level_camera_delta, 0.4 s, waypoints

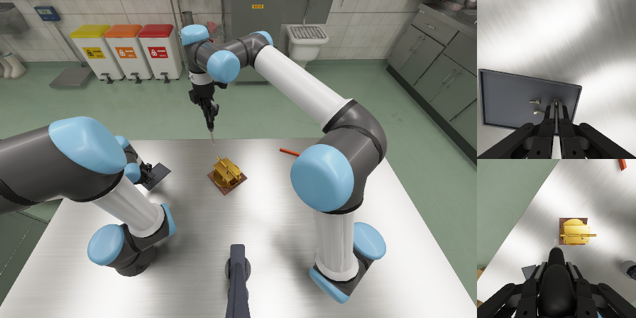R -120 491 588, 1 100 0, 64 0 -77, 35. L -469 828 482, 1 100 1, -44 1 -90, 3. Camera 856, 0 80 60, 100 0 0

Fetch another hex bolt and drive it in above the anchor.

R503503495500500500490 L501493499500500500498
